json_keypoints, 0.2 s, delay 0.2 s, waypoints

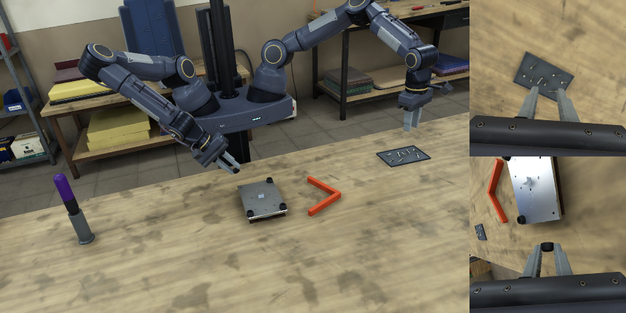R 417 -95 73, 19 61 -77, -13 -76 -64, 19. L 504 496 133, 0 0 -100, 34 -94 0, 30. Base. Camera 1398 -246 688, -85 14 -50, 23 97 -12
{"right": {"points": [394.1, -168.9, 165.0, 419.5, -80.3, 85.7, 414.4, -110.1, 60.5]}, "left": {"points": [504.5, 496.2, 253.1, 512.4, 472.7, 133.1, 495.4, 520.0, 133.2]}, "base": [0.0, 0.0, 0.000]}

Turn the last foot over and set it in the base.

{"right": {"points": [420.6, -172.7, 166.6, 434.4, -88.1, 82.1, 426.4, -102.0, 69.3]}, "left": {"points": [504.5, 496.6, 252.8, 512.4, 473.1, 132.8, 495.4, 520.4, 132.9]}, "base": [0.5, 0.1, 0.000]}
